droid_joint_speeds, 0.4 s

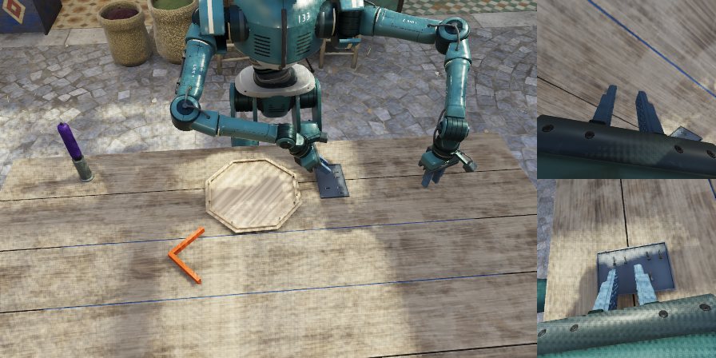R joints 66 18 -97 97 -102 40 -17, 368 122 71, -5 66 -75, 100 7 -1, 24. L joints 101 59 -125 80 -79 66 37, 494 421 113, 0 0 -100, 34 -94 0, 30. Torso joints 399. Base. Camera 1289 -154 1064, -66 6 -75, 9 100 0

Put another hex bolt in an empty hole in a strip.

[-0.25, -0.17, 0.01, -0.26, 0.01, -0.32, -0.25, 0.78, 0.00, 0.00, 0.00, 0.00, 0.00, 0.00, 0.00, 0.73, 0.000, 0.000, 0.000, 0.000]
